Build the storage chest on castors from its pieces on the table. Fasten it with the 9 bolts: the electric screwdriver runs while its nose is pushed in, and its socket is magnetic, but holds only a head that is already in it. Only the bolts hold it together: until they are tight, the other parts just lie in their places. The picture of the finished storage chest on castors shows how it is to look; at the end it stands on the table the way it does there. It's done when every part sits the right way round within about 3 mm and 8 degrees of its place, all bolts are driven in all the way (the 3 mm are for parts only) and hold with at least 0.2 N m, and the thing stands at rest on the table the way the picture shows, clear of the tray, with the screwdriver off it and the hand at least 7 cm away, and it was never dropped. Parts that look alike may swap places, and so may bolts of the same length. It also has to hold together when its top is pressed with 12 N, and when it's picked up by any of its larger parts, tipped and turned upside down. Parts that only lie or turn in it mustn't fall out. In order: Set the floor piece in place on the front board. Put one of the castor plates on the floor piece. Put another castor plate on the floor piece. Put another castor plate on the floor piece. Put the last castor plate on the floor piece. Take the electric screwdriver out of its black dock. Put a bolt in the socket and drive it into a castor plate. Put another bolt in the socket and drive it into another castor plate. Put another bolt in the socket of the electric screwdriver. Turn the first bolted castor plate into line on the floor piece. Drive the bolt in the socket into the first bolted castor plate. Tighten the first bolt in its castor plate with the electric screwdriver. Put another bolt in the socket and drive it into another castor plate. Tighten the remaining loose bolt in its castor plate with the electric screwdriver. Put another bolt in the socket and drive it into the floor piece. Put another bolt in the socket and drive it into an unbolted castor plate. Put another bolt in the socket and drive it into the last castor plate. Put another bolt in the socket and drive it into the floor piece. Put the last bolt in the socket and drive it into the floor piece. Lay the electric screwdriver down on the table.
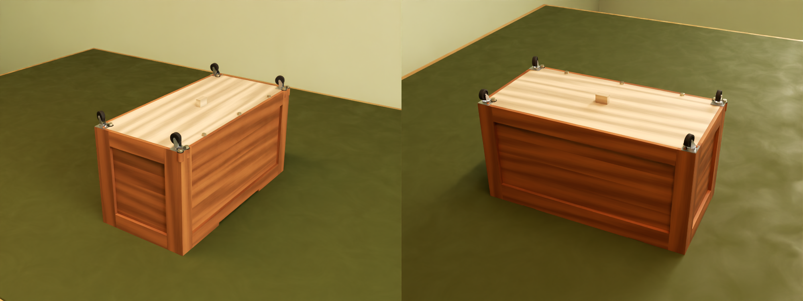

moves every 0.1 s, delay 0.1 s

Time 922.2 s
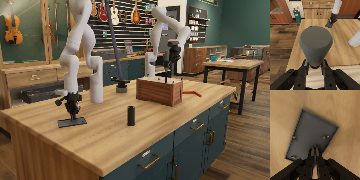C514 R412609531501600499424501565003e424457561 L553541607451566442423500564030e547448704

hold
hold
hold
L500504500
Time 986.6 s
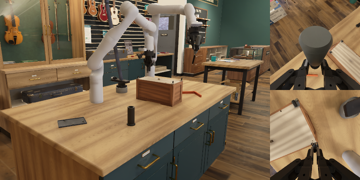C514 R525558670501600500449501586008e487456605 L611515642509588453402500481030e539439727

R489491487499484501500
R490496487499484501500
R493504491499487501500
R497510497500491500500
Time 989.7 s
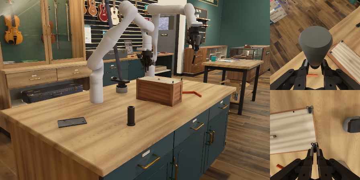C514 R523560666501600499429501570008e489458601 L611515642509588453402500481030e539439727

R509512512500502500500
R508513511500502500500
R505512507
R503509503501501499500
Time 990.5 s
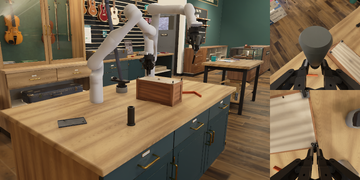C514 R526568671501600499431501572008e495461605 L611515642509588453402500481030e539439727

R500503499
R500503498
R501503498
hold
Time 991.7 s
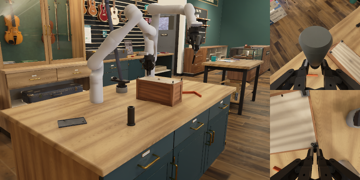C514 R527568671501600499431501573008e495461605 L611515642509588453402500481030e539439727

R497502499
hold
R498501499
R499501499
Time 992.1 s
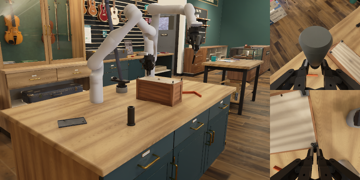C514 R527568671502600500431501573008e495461605 L611515642509588453402500481030e539439727

hold
R499501499499500501514
R499501499499500501508
hold
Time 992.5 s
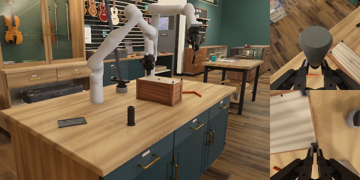C514 R527568671501600499431501573008e496462605 L611515642509588453402500481030e539439727

hold
R500500501
hold
hold
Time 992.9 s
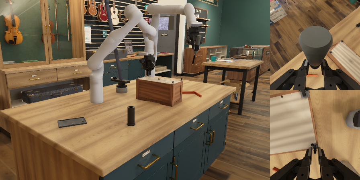C514 R526569671500600499431501572016e496462605 L611515642509588453402500481030e539439727

hold
hold
hold
hold
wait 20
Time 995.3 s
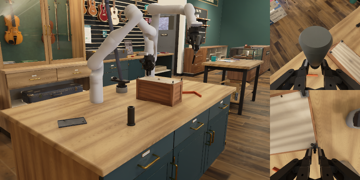C514 R526569671500600499431501572016e496462605 L611515642509588453402500481030e539439727

hold
hold
hold
hold
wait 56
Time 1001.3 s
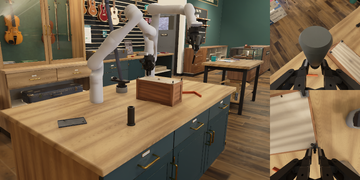C514 R526569671500600499431501572016e496462605 L611515642509588453402500481030e539439727

hold
hold
hold
hold
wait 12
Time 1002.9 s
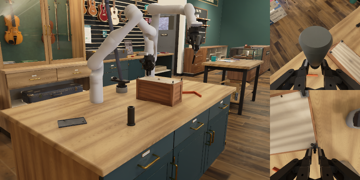C514 R526569671500600499431501572016e496462605 L611515642509588453402500481030e539439727

hold
hold
hold
hold
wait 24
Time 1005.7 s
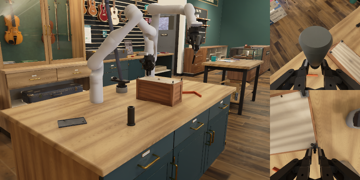C514 R526569671500600499431501572016e496462605 L611515642509588453402500481030e539439727

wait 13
R500495500 L499496501
R501489500 L497491502500501500500
R502480494500503500500 L487491503500505501500
R503475484500507500503 L476497506500510502500
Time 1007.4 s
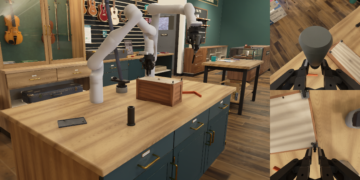C514 R526566671500600499431501573016e494460605 L610513643509588452402500482030e539439728

R506477474500512500503 L465505509500514502500
R508484466500517500494 L459507512500516503500
R510492462500519500500 L455509513500518503500
R510497460500520500493 L457509513499518504500
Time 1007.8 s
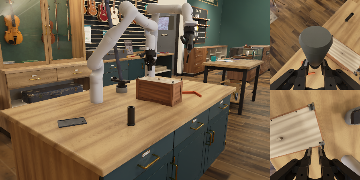C514 R529557659501600499447501585019e484456598 L595515647495588452400497503030e537437737

R508499459500520500500 L457509513498518504500
R505498459500520500500 L454510514498518504500
R501498459500519500500 L453510515497518503500
R498499458500520500500e474490490 L454509513495518504500
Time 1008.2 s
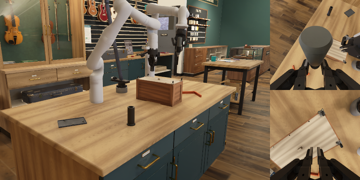C514 R532556642500600499473501596012e476453591 L576520652479586453405492529030e537436746

R495499459500520500500 L455510512495518504500
R493498461500520500503 L453510512494517504500
R491498461500519500500 L453509513493517504500
R490497461500519500500 L455507513493517503500
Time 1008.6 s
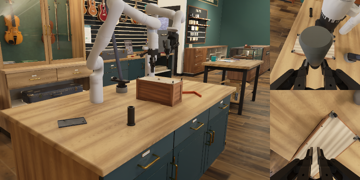C514 R529556625500600499502501600015e464449588 L556524657462580454416491553030e536436753

R490498460500520500496 L456507514493517503500
R490498462500520500500 L456506514492516504500
R491500461500520500500 L458507514491514504500
R490499461500519500500 L461507513491513504500e503501509
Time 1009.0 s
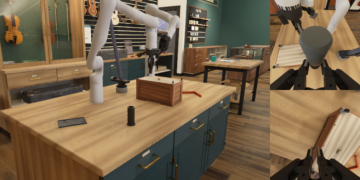C514 R525555609500600499531501595010e455446587 L537527663448573456432495573030e536436758

R488500462500519500500 L470511510493510503500
R487500463499519500500 L480515507495507502500
R486501464499520500500 L491515503497504501500
R484500467500520500500 L497513502
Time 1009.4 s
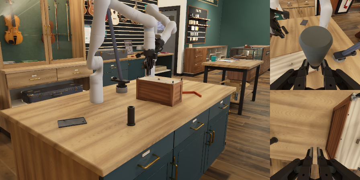C514 R520555593500600498556501583010e447444587 L526532667439566457442500582030e537436756

R481499467500520500500 L501508501
R480499467500519499500
R478500468500519500500
R477500469500520500500
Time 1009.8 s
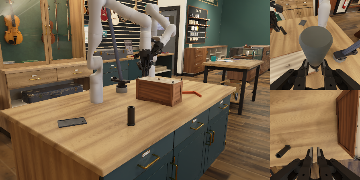C514 R512555579500600499577501564010e440442589 L526535667439566457443500582030e536436753

R478500471500520500500
R478500472500519500500
R477499474500519500500
R474499475500520500500
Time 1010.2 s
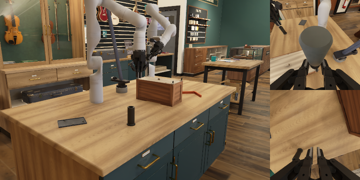C514 R502555567500600499592500539010e435441592 L526535667439566457443500582030e536436754

R472499476499520500500
R471500477499519500500
R470500479500519500500
R468498481500520500500
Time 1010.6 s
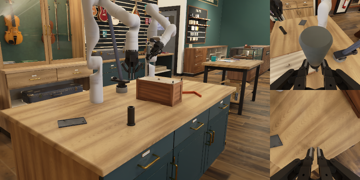C514 R490555558500600498599500511010e430440596 L526535667439566457443500582030e536436754

R466498483500520500500
R464499483500520499500
R464500484500519500500
R464500486500519500500
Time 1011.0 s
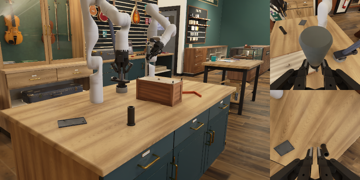C514 R476554550500600498598499482010e427438602 L526535667439566457443500582030e536436754

R463501487500519500500
R461501487500520500500
R461501489500520500500
R461500491500520500500
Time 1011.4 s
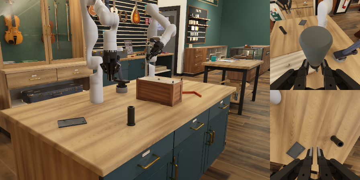C514 R460554545500600499589500455010e425438606 L526535667439566457443500582030e536436754

R462501492500519500500
R461502491500519500500
R461502490500520500500
R462502491500520500500
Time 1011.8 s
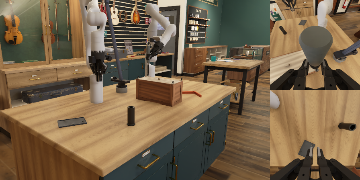C514 R444555542500600499573499431010e424438608 L526535667439566457443500582030e536436754

R463502492500519500500
R463502492500519500500
R464504490500520500500
R467506489500520500500
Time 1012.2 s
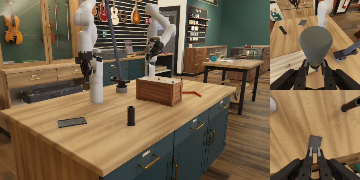C514 R428556538500600499550499414010e421438606 L526535667439566457443500582030e536436754

R468507490500520500500
R469507492499519500500
R469509493500519501500
R471511493500519500500
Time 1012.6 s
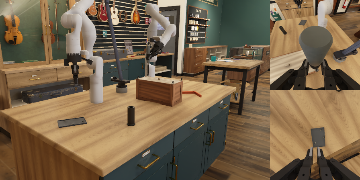C514 R415559534500600499523499403010e418439602 L526535667439566457443500582030e536436754

R474514493500520500500
R476516494499520500500
R480519494500519500500e489505485
R482523496500519500500
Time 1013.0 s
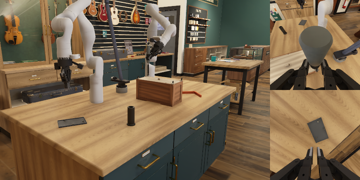C514 R404565531500600499495499400010e414441595 L526535667439566457443500582030e536436754

R487528496500519500500
R490532497500520500500
R496536499499520500500
R501539502499519501500
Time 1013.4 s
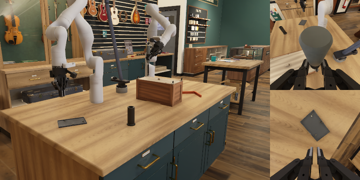C514 R399577530501600499466500406010e411445586 L526535667439566457442500582030e537436754

R502540503500518501500
R501539502500518500500
R499536501499514500500
R498534500499508500500
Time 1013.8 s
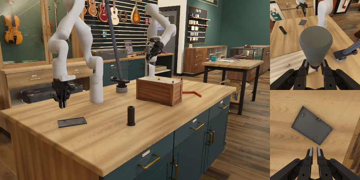C514 R399594530500600500443500418010e409451574 L526535667439566457443500582030e537436754

R498526499499504500500
R500517500
R500507500
hold
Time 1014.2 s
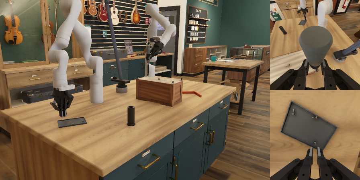C514 R399604530500600499438499421010e407455568 L526535667439566457443500582030e537436754

hold
hold
hold
hold
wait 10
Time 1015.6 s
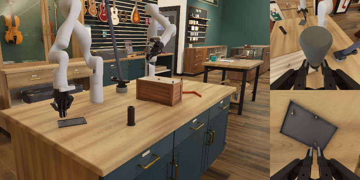C514 R399604530500600499438499421010e407455568 L526535667439566457443500582030e536436754

hold
hold
hold
hold
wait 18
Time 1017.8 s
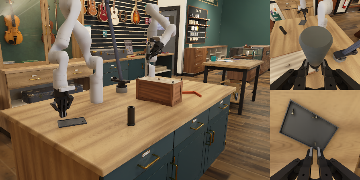C514 R399604530500600499438499421010e407455568 L526535667439566457443500582030e536436754

hold
hold
hold
hold
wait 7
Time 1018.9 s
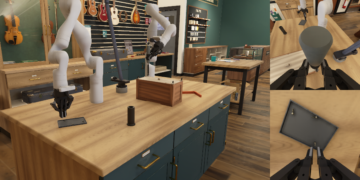C514 R399604530500600499438499421010e407455568 L526535667439566457443500582030e536436754

hold
hold
hold
hold
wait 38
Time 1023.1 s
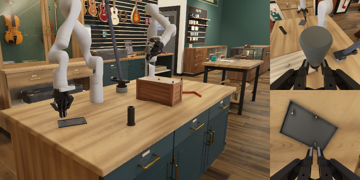C514 R399604530500600499438499421010e407455568 L526535667439566457443500582030e536436754

hold
hold
hold
hold
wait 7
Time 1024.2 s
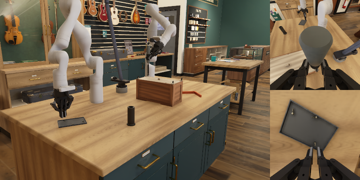C514 R399604530500600499438499421010e407455568 L526535667439566457443500582030e536436754

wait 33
R500499500 L500500500
R500493500 L499502500500500501500
R501487500500502500500 L498505500
R503485497500508500500 L499507500500500501500
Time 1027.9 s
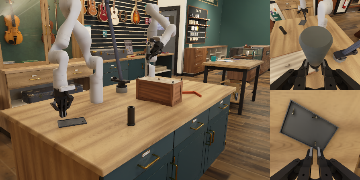C514 R399602531500600499438499421010e408453571 L525536667438566457443500582030e536436752

R506488495500514500500 L500507500
R508492494500517500500 L501505500
R508496495501518500500 L501503500
R508498496501519500500
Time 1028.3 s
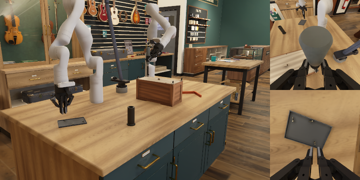C514 R402598529500600499424499435010e413452571 L525538667438565457443499582030e536436749

R507498495500519500500
R507499496500519500500
R507499496500519499500
R508500495500519499500
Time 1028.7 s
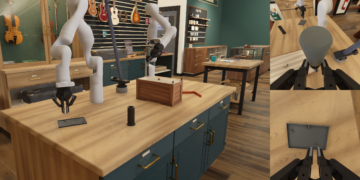C514 R405597527500600499409500459010e418452570 L525538667437565457443499582030e536436749

R508501494500519500500
R509501494500519500500
R507500495500519500500
R507499495500519500500
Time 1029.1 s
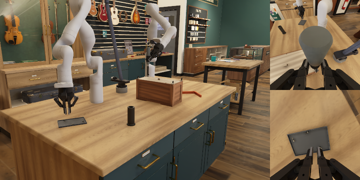C514 R408597524501600499401501487010e423452568 L525538667438565457443499582030e536436749

R508499495500519500500
R508499495500519500500
R508499495500519500500
R509500495500519500500
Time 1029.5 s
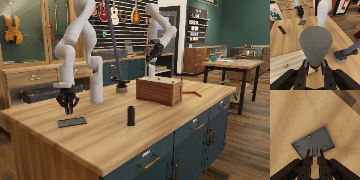C514 R411597522501600499401501515010e429453567 L525538667438565457443499582030e536436749

R509500494500519500500
R507500495500519500500
R506500496500519500500
R506501497500519499500
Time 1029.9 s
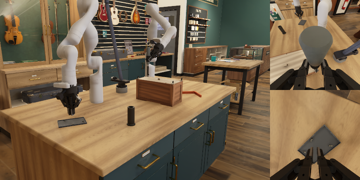C514 R414596520500600498409501542010e434454565 L525538667438565457443499582030e536436749

R507504496500517499500
R506510497500514500500
R505515498501510500500
R502515499
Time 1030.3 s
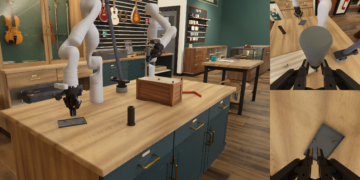C514 R417599518501600498421501562010e437457562 L526538667438565457443499582030e536436749

R500511498500501500500
R499506499
hold
hold
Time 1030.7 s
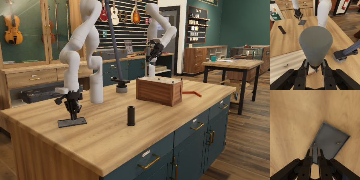C514 R417603518501600499423501564010e437459559 L526538667437565457443499582030e536436749

hold
hold
hold
hold
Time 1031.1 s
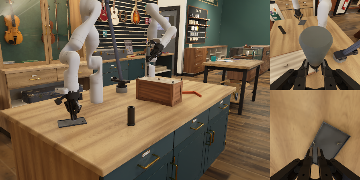C514 R417603518501600499423501564010e437459559 L526538667437565457443499582030e536436749

hold
hold
hold
hold
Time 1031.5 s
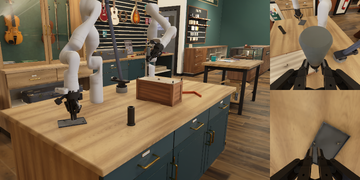C514 R417603518501600499423501563010e437458559 L526538667437565457443499582030e536436749

hold
hold
hold
hold
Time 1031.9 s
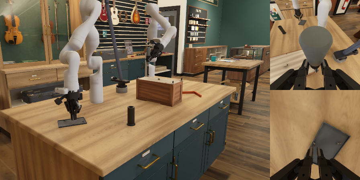C514 R417603518501600499423501563010e437458559 L526538667437565457443499582030e536436749

hold
hold
hold
hold
